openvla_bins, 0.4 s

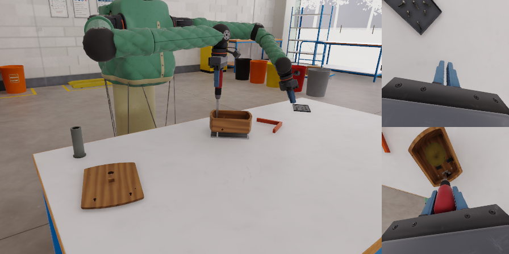R 122 -196 1247, -1 94 35, -39 32 -87, 35. L 571 -146 1554, 35 90 26, 25 18 -95, 8. Camera 477, 1 -94 -34

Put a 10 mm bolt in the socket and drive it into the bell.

127 130 129 128 128 128 2 178 126 181 130 78 161 20
